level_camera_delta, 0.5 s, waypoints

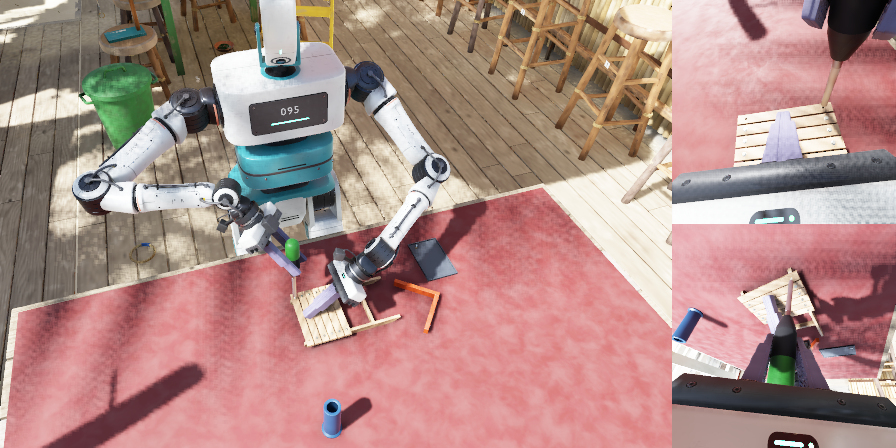R -83 1011 832, 61 77 -18, 28 0 96, 35. L -55 1147 777, -69 68 -24, -32 1 95, 0. Base. Camera 1186, 1 72 69, 100 -1 0

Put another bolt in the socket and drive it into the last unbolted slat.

R501504500500500500465 L502511503502500498504 B500500500
